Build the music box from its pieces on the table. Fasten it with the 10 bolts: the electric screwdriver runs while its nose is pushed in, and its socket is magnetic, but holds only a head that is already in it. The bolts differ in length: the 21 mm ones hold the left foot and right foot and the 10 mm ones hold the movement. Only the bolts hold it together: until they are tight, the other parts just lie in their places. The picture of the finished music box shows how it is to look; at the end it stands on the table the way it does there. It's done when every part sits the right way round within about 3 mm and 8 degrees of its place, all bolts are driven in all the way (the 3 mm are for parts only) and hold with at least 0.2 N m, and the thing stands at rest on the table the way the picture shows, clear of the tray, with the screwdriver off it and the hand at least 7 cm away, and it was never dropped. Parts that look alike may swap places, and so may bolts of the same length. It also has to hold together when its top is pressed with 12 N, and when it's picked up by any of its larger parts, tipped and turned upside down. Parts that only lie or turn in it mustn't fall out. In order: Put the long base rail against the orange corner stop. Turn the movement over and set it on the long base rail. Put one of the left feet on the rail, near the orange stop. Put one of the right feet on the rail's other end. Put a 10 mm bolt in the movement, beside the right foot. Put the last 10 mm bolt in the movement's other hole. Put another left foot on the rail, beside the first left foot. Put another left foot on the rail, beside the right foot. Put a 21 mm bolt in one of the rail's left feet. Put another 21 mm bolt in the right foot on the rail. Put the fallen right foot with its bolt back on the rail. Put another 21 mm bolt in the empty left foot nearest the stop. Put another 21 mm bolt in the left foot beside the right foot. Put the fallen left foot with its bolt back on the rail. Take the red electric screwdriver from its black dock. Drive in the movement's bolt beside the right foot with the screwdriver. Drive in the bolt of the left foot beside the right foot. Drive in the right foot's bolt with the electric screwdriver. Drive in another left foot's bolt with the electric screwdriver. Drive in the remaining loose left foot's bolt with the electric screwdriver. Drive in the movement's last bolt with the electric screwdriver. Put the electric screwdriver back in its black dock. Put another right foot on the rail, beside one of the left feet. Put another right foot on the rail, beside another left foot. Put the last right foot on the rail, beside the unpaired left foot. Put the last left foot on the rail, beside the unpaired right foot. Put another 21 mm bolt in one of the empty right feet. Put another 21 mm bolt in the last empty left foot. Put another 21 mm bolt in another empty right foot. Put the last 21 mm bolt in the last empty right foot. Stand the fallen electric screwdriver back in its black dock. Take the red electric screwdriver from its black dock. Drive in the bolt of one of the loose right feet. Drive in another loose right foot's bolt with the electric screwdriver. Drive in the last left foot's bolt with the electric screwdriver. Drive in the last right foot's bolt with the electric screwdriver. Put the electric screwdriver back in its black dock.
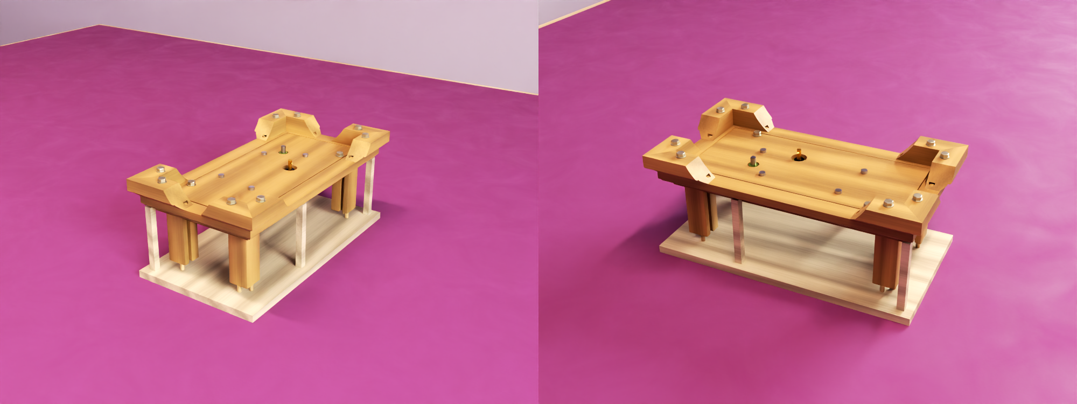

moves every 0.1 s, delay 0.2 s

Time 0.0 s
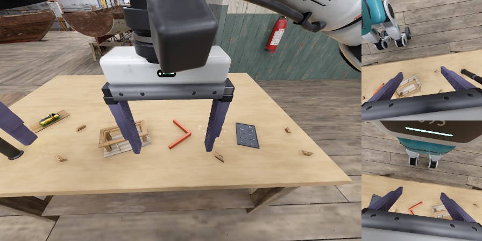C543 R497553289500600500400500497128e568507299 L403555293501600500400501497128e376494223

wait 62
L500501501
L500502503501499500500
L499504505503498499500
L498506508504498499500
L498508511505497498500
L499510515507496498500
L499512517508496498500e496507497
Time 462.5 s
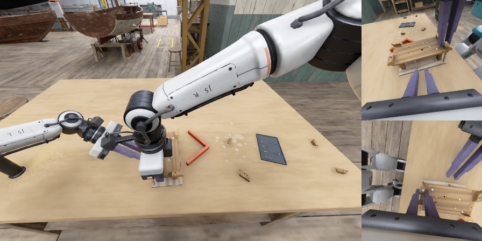C543 R480603292500600500492500600016e548503292 L461613318576564496493501400020e371547261

hold
R501501500500500499514
R500501500500500499509
R499500500
hold
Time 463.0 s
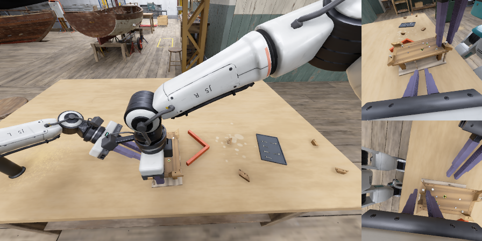C543 R480603292500600500492500600030e547503292 L461613318576564496493501400020e371547261

hold
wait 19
R500499500
R500497500
R500492500
R501487500
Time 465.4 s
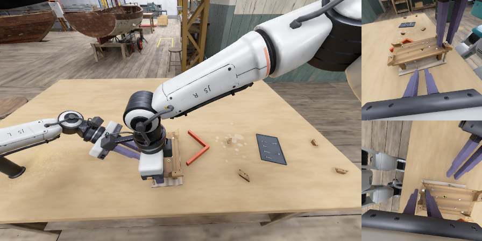C543 R480603292500600500492500600025e547503292 L461613318576564496493501400020e371547261

R506484501
R513483504500501500500
R525488508500503500500e525490497
R536497512500504500500
R543504514500504500500
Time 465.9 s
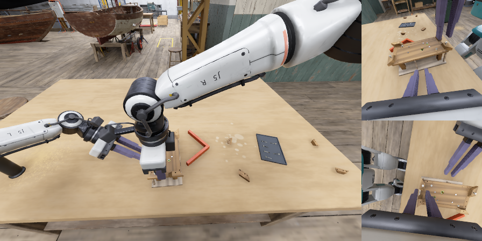C543 R484595294500600500493500600025e555499290 L461613318576564496493501400020e371547261

R547509515500504500500
R548510515500504500500e540503495
R547510515499504499500
R547510515500504499500
R548511514500504499500
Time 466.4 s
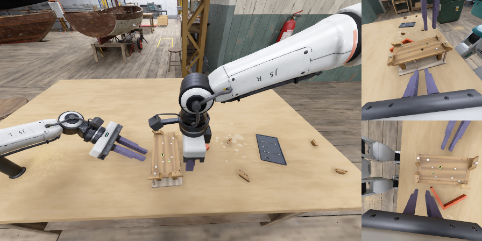C544 R511600303499600500502500600025e580502289 L463615320576564495493501400020e373548263

R547510515500505500500
R547510515500505499500
R547509515500504499500e537518484
R547509515500504499500e539527483
R548509515500504499500
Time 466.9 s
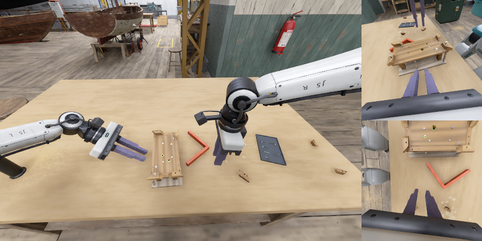C544 R537606311500600500510500599025e601509281 L463616320576564495493501400020e373549263

R548509515500504499500e531524481
R547509515500505500500
R548510515500505500500
R547510516501504499500
R546510516501504499500e515516485
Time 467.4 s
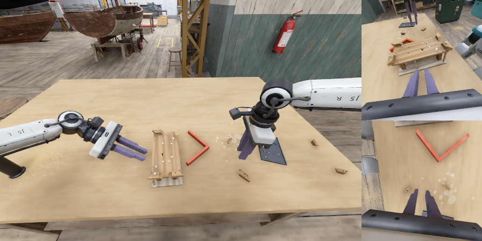C544 R563610318499600500519501598025e618521270 L463615320576564495493501400020e373548263

R545509516500504499500
R542508514500504499500
R532506511500503500500
R522504507500502500500
R512502504
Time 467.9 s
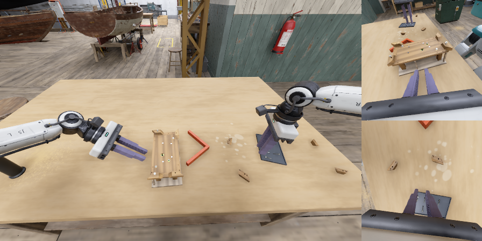C544 R587615326499600500526501597025e624527264 L463615320576564495493501400020e373548263

hold
hold
hold
hold
hold
hold
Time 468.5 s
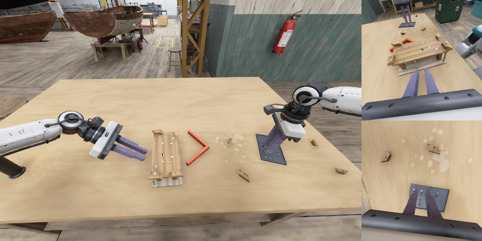C544 R592616327500600500527500596025e624528263 L463615320576564495493501400020e373548263

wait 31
R500500500500500500486
hold
hold
hold
hold
hold
R500501500
R500502500500501500500
R500504500
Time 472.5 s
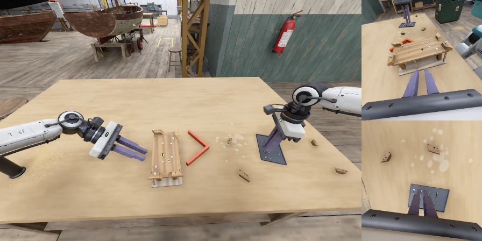C544 R592616327499600500527500596011e624528263 L463615320576564495493501400020e373548263

R501506500500502500500
R501507500
R500507501500501500500
R500507501
R500507500
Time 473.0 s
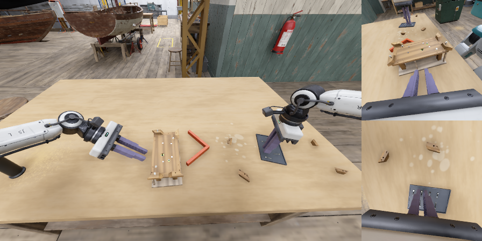C544 R592619327499600500529501596011e624529264 L463615320576564495493501400020e373548263

R500506500
R500505500
R500503500
R500502500
hold
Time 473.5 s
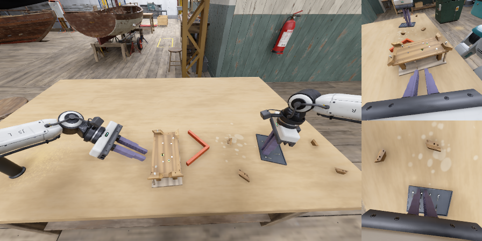C544 R592622327499600500529501596011e623530265 L463615320576564495493501400020e373548263

hold
R500501500500501500489
hold
hold
hold
hold
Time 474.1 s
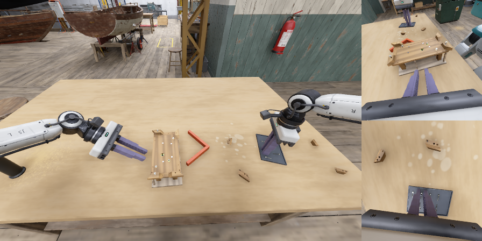C544 R592622328500600500530500595011e623530265 L463615320576564495493501400020e373548264

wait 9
R500499500
R501498500
R503498500
R504499499
R504500499
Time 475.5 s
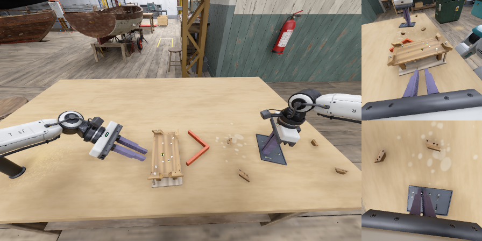C544 R593622327499600500530501595006e624530264 L463615320576564495493501400020e373548263

R504500499
R502501500
hold
R500501500
R500500500500500500514
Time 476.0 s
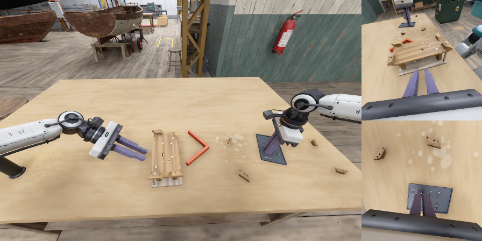C544 R594622327500600500530500595006e624530263 L463615320576564495493501400020e373548263

R500500500500500500506
hold
hold
hold
hold
hold
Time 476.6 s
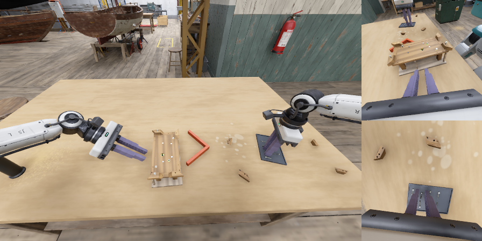C544 R594622327500600500530500595012e624530263 L463615320576564495493501400020e373548263

hold
R499500500
R498500500
R496499500
R496500501
R497501501
R499502501
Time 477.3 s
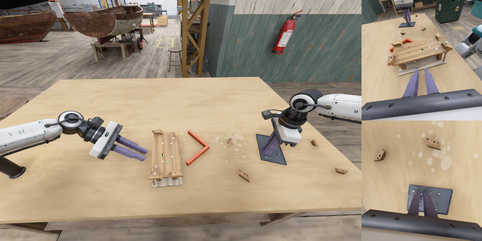C544 R593622327500600500530500595012e624530264 L463615320576564495493501400020e373548263

R499502500
hold
hold
R500502500500500500488
hold
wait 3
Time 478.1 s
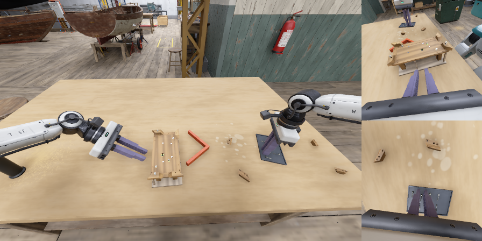C544 R592622328500600500530500595012e624530265 L463615320576564495493501400020e373548264

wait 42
R500501499
R500499499
R500495499
R499489500
R496484501500499502500
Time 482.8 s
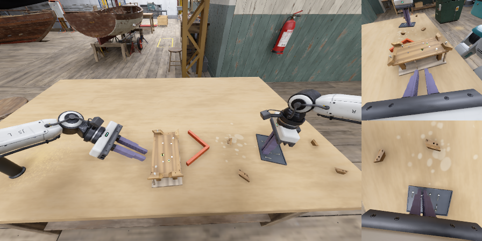C544 R592622327500600500530500595006e624530264 L463615320576564495493501400020e373548263

R490480502501499504500
R480481502501499508500
R470484503502499512500
R463487504502499515500
R459490504502499517500e501502499
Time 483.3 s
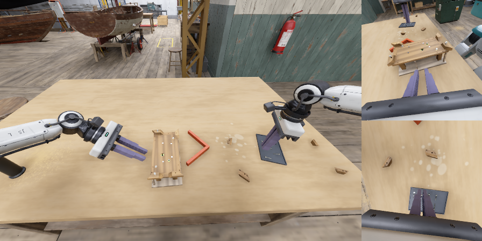C544 R586613328491600501529501596006e625529262 L463615320576564495493501400020e373548263

R458491505503498518500
R458491504504498518500
R458492504503499518500
R458491504503499518500
R459490505504498518500
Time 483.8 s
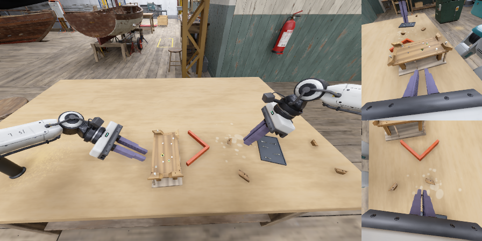C544 R564608331460592506525504597006e625532262 L463615320576564495493501400020e373548263

R459490504504499518500e499507503
R459490503503499518500
R458490504504499518500
R458490504504499518500
R459489504504499518500
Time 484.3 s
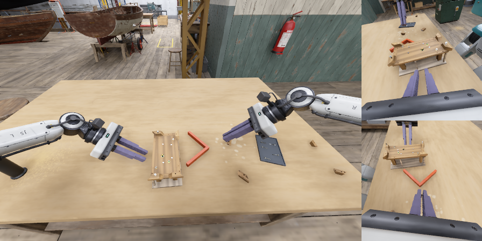C544 R541604333433573510521506598006e624538265 L463617320576564495493501400020e373549264

R460489504504499517500
R459488504504499517500
R459488504504499518500e491522510
R461488504504500518500
R462487504504500517500
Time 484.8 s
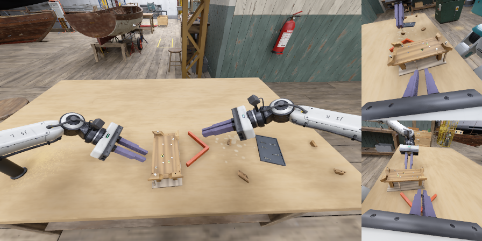C544 R518598336412546513517504598006e620549270 L463617320576564495493501400020e373550264

R462487503504500517500
R466492503504500516500
R473496503503500513500
R482501502502500509500
R490506500501500505500
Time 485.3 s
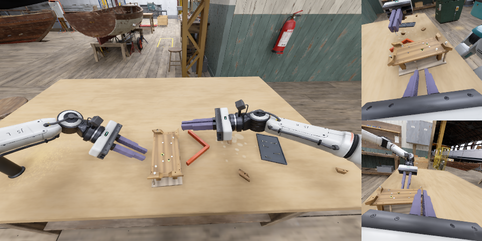C543 R496589336402517514515502599006e609562273 L461613318576564496493501400020e371547261

R496508500
R499507500
R500505500
hold
hold
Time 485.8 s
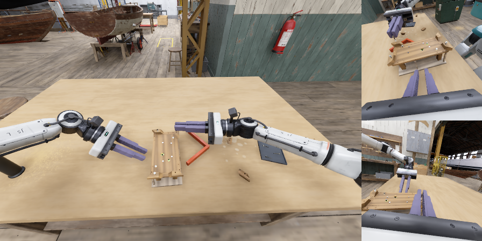C543 R492592337402510515515501599006e606567273 L461613318576564496493501400020e371547261

hold
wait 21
R500500500501500500500
hold
hold
hold
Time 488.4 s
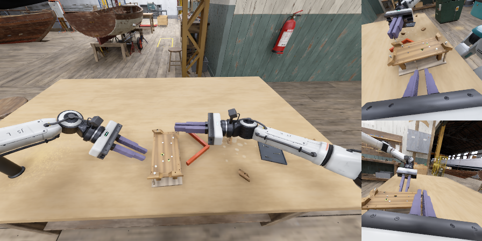C543 R492592337402510515515500599006e606567273 L461613318576564496493501400020e371547261

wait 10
R500501500
R500502501
R500502501
R500502500
R500502500
R500502500
R500503500
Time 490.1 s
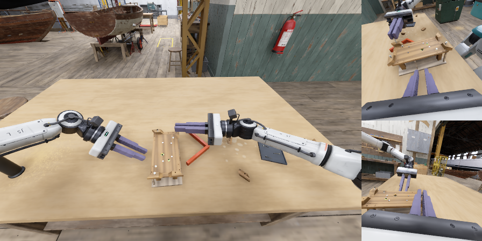C543 R492593337402510515515500599006e606568273 L461613318576564496493501400020e371547261

R500503500
R500503500
hold
hold
hold
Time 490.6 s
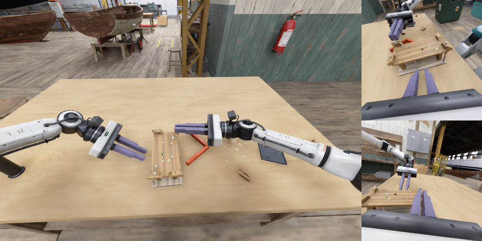C543 R492595337402510515515500599006e606568273 L461613318576564496493501400020e371547261

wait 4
R500501500
R500503500500500500509
R500504500
R500504499
R500504499
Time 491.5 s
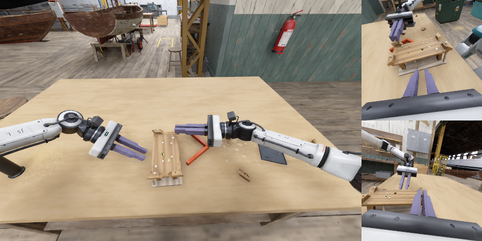C543 R492596337402510515515500599006e605569273 L461613318576564496493501400020e371547261

R500503500
R500502501
R499502501
hold
R499501499
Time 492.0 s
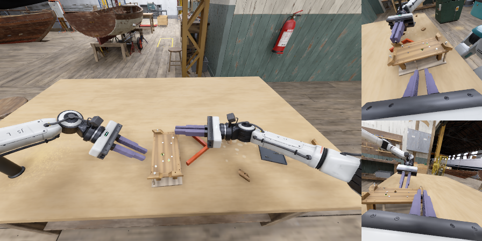C543 R492597337402510515515500599007e605570272 L461613318576564496493501400020e371547261

R499502499
R500502499
hold
R500501500500500500514
R500501500500500500503
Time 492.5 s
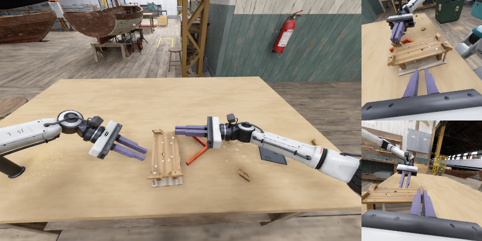C543 R492597337402510515515500599007e605570272 L461613318576564496493501400020e371547261

hold
hold
hold
hold
hold
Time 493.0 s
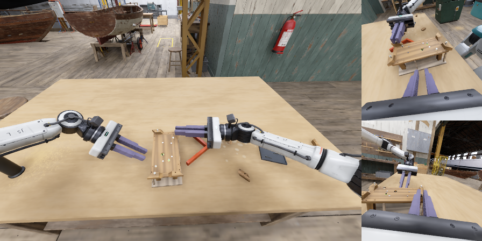C543 R492598337402510515515500599009e605570272 L461613318576564496493501400020e371547261

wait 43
R500499500
R500498500
R501494500
R503489501500500499517
R510488501499500496500e510479501
R518491501498501492500
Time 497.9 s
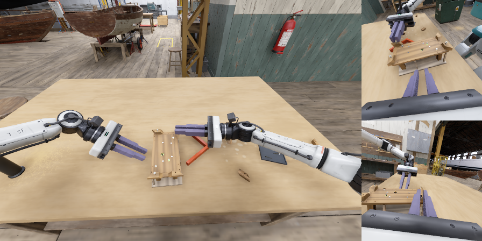C543 R493595337402510515515500599009e606569272 L461613318576564496493501400020e371547261

R527498501497500488500
R535507501496500485500
R540510502496500483500
R541512502496500482500
R541512503496500482500
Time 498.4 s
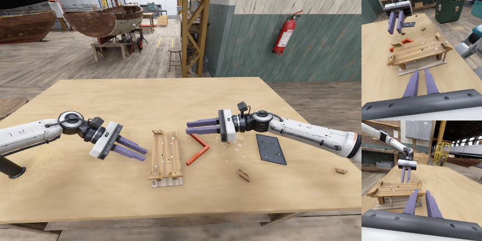C544 R511597339407534515517502599026e617554272 L463615320576564495493501400020e373548263

R541512503496500482500
R542512502497500482500
R543512501497501482500e505477496
R543511501496501482500
R543511502496501482500
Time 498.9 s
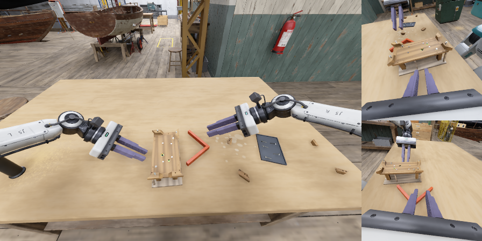C544 R534603340424563512519504598026e621541269 L463615320576564495493501400020e373548263

R543512502496501482500
R543511502497501482500
R543510502497501482500
R543510502496501482500e496487504
R543510502496501482500
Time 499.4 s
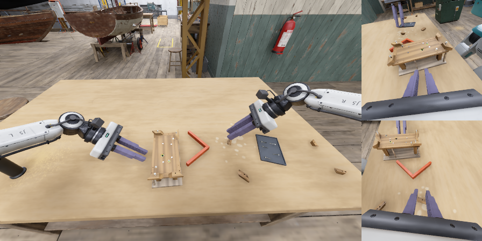C544 R558610341449585509522504597026e621535268 L463616320576564495493501400020e373549264

R543509502497501482500
R544509502497501482500
R544508501497501482500
R541507501497501483500e494492505
R538507501498501484500
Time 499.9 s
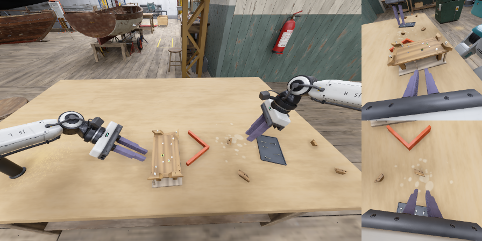C544 R582614341480598503526502597026e619530271 L463615320576564495493501400020e373548264

R530506501498501487500
R521504501499501491500
R511503500
R504501500
hold
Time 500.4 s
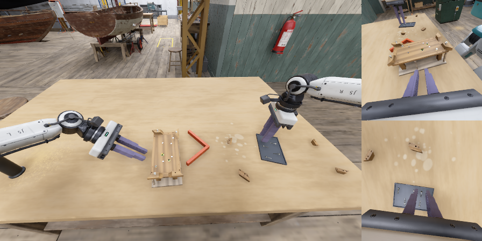C543 R593615340499600500527500596026e615526272 L461613318576564496493501400020e371547261

hold
hold
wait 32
R500500500500500499485
hold
hold
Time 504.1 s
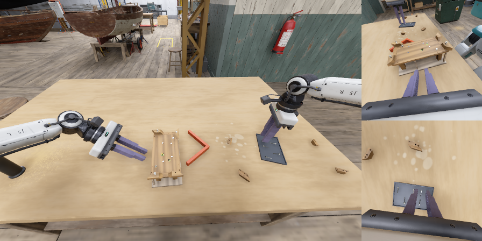C543 R593615340500600500527500596026e615526272 L461613318576564496493501400020e371547261

hold
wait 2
R500501500
R500504500
R500506500
R500507500
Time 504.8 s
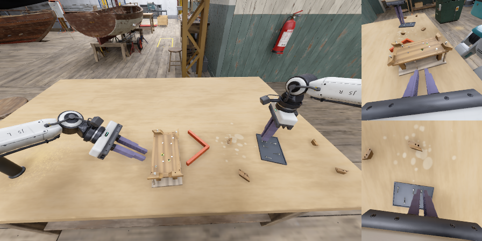C543 R593615340500600500527500596011e615526272 L461613318576564496493501400020e371547261

R500508500
R501508500
R501506500
R500505500
R500505500
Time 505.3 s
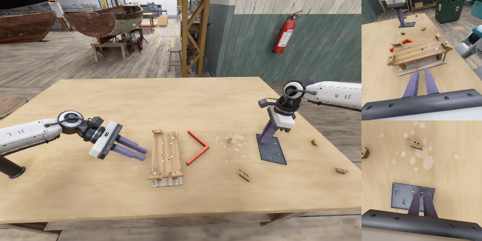C543 R594619340500600500527500596011e615528273 L461613318576564496493501400020e371547261

R500504500
hold
hold
R499501500500500501489
hold
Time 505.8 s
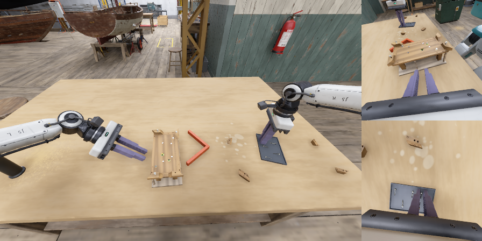C543 R594621340500600500527500596011e614528273 L461613318576564496493501400020e371547261

hold
hold
hold
hold
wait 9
R500499500
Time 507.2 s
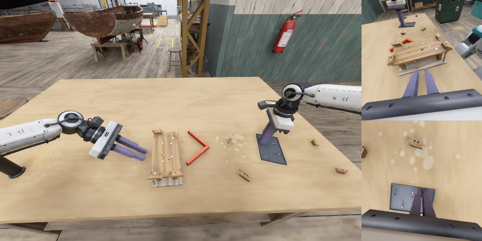C543 R593621340499600500527500596006e615528273 L461613318576564496493501400020e371547261

R501498499
R503499499
R504500499
R504500499
R503500500
R502501500
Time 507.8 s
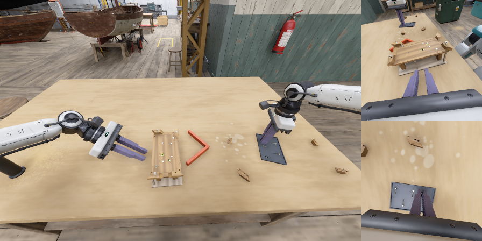C543 R595620340499600500527500596006e615528272 L461613318576564496493501400020e371547261

hold
R500501500500500499514
R500500500500500499506
hold
hold
